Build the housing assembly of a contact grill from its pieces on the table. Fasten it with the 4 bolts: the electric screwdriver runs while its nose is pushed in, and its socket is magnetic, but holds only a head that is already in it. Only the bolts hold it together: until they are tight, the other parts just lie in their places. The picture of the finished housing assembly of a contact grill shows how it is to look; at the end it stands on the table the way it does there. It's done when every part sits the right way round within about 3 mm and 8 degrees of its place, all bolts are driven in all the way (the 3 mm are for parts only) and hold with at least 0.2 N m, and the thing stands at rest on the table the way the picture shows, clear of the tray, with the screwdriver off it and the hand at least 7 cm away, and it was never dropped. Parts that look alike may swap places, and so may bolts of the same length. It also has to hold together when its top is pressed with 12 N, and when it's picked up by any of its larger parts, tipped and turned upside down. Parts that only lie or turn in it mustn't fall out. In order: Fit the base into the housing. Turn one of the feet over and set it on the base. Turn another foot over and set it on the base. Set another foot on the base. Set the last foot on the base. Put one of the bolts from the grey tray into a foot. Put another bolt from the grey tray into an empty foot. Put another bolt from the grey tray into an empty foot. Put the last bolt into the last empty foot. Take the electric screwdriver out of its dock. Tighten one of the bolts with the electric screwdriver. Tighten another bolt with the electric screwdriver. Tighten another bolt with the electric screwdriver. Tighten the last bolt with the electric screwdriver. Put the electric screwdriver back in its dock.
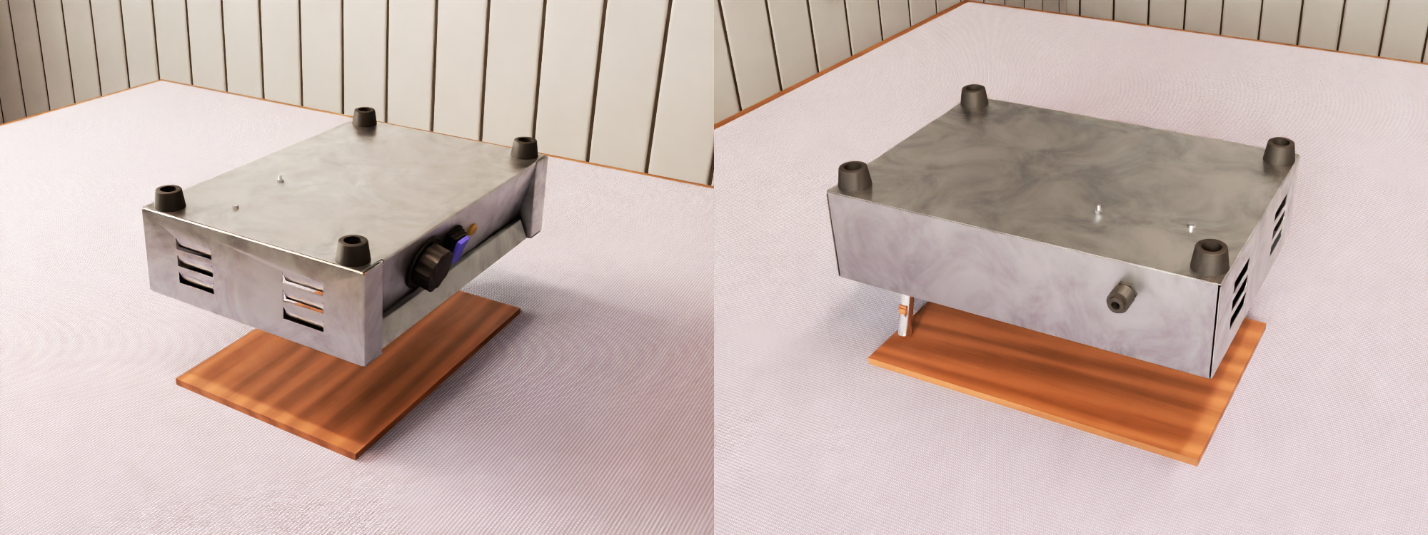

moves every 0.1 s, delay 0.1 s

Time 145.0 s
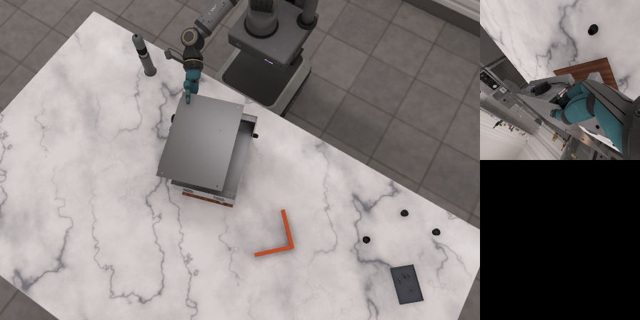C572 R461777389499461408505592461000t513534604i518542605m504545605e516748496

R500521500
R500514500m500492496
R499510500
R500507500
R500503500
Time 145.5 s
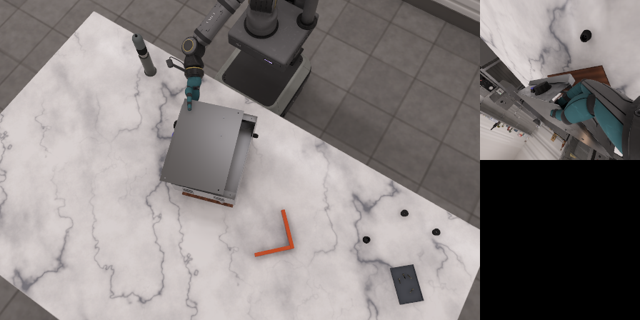C572 R461787389499461408506592462000t513534604i518542605m504545605e515750493

hold
hold
hold
hold
hold
hold
hold
hold
hold
hold
hold
Rt504528485
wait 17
R500499502500500500500t504525488i497475485m500493497
R500499502502500500500t501512496i499488495m500497499
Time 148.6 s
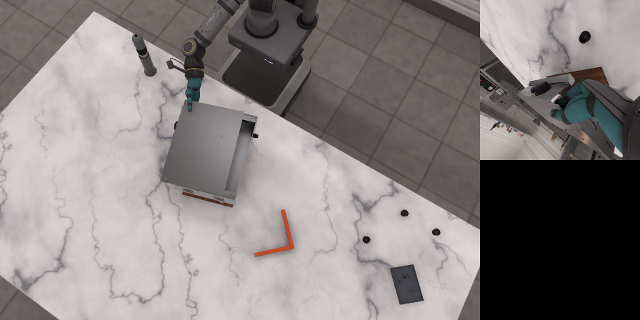C572 R461788389499461408506592462000t513534604i518542605m504545605e515750492

R500498502505500500500t500499500i500501500m500501500
R500497501509500500500
R500496501513500500500t500501500i499500500m500499500
R500496501517500500500t500501500m500499500
R500496501518500500500t500499500i500499499m500501500
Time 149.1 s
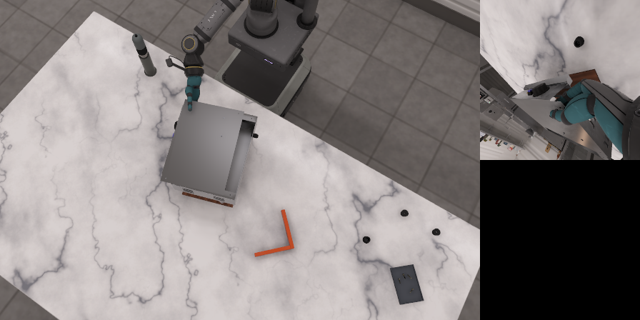C572 R461788390500475403506597475000t513533604i518545606m504546606e515749494

R499497502518500500500t500493500i500507499m500507499
R499497504516500500500t500491500i500512498m500511499
R499499510512500500500t500493500i500513497m500511499
R500499516i500506500m500506500
R500500522i500501501
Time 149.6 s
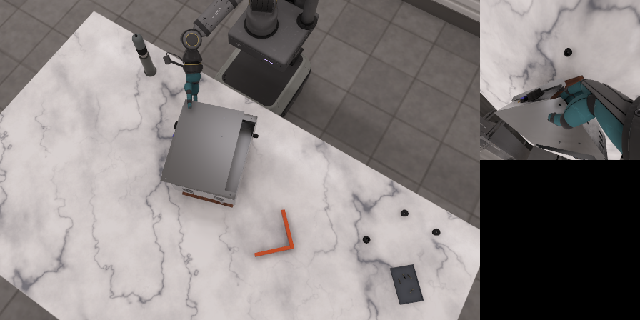C572 R461788391500498400506600498016t513526604i518554604m504555605e517749493

R500499525t500497500i500500501
R500497526m500499500
R499494525t500497500i500501500m500500501
R499487519t500492500i500507500m500506500
R499479511t500498500i500502500m500501500
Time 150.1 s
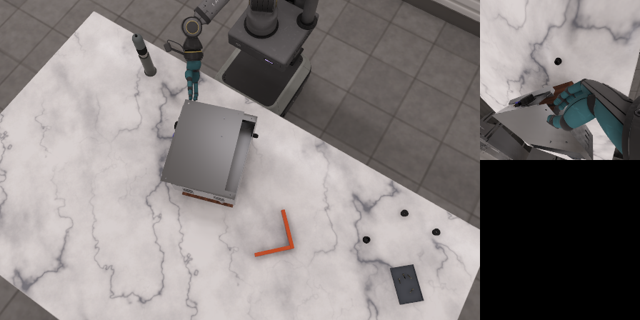C572 R461787403500499400506600499022t513522604i518557605m504557605e518746502

R499473505t500494500i500506500m500506500
R499470503t500498500i500502500m500502500
R499470503t500493500i500507500m500507500
R499471503t500489500i500511500m500510500
R499479502t500487500i500513500m500513500
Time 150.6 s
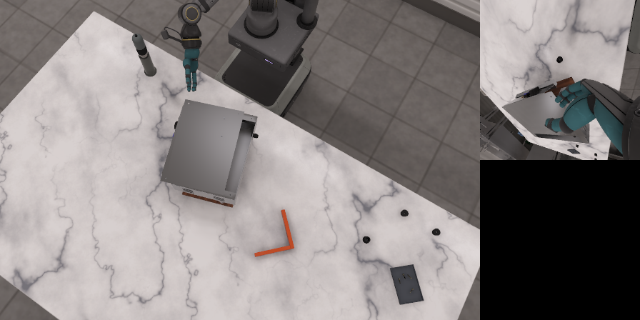C572 R461774406500500400506600500037t513515604i518565605m504565605e519745507

Rm500509500
R499497500
hold
hold
hold
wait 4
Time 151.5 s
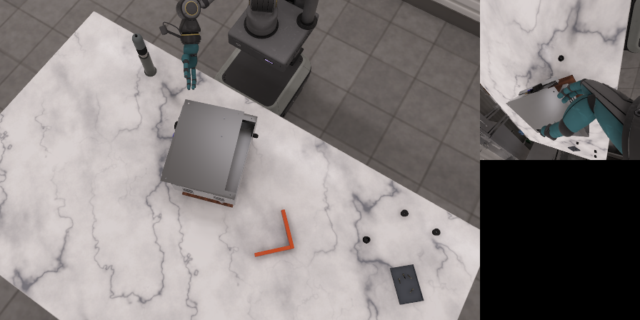C572 R461770406500499400506600499059t513503604i518576605m504575605e519745507

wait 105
B505500500
B516500501
B532500501
B546500501
B554500501
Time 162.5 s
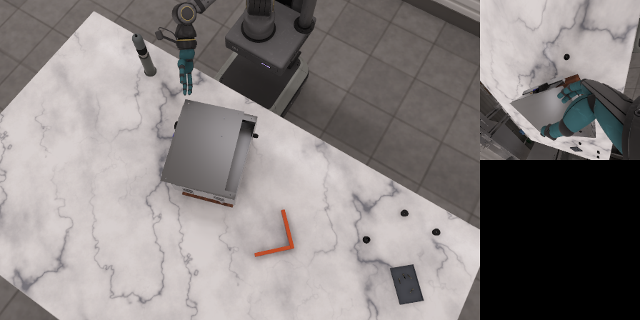C572 R457770399500499400506600499059t513503604i518576605m504575605e515745502

B557501502
B554501502
B545500502
B532500501
B516500500
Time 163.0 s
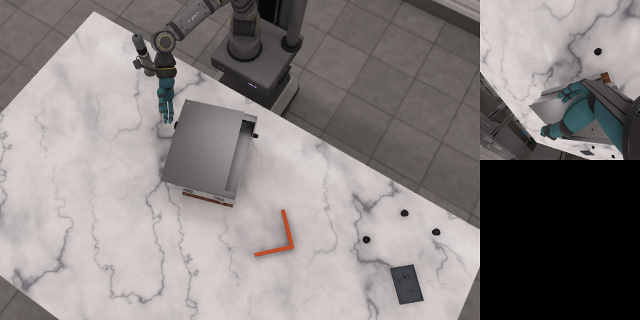C572 R443771375501500400507600500059t513503604i518576605m504575605e501745479

hold
hold
hold
hold
hold
hold
